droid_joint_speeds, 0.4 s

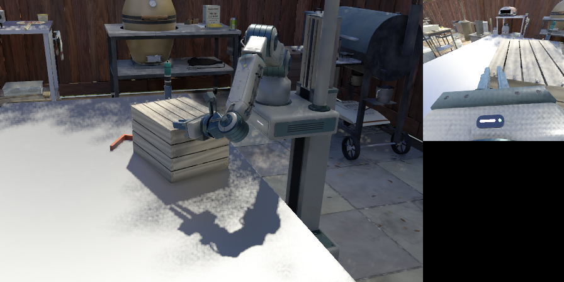R joints -55 63 -2 68 -65 99 -48, 548 329 209, 49 -85 -20, -86 -51 5, 15. Torso joints 526. Base. Camera 855 1555 662, -30 -88 -37, -95 31 2

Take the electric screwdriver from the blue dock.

[0.01, -0.16, 0.02, 0.06, 0.15, 0.08, 0.08, 0.56, 0.000, 0.000, 0.000, 0.000]
